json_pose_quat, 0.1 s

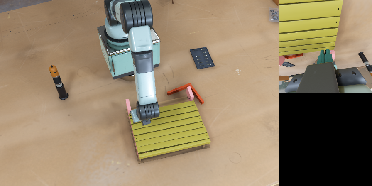R 389 -80 116, -48 1 -88, -2 -100 0, 6. Camera 1105 -281 1219, -60 17 -78, 33 94 -5
{"arm": {"position": [0.389, -0.080, 0.116], "rotation": [0.001, -0.968, 0.009, 0.250], "gripper": 0.006}}

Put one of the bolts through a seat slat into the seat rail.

{"arm": {"position": [0.374, -0.106, 0.106], "rotation": [0.010, -0.959, 0.042, 0.280], "gripper": 0.005}}
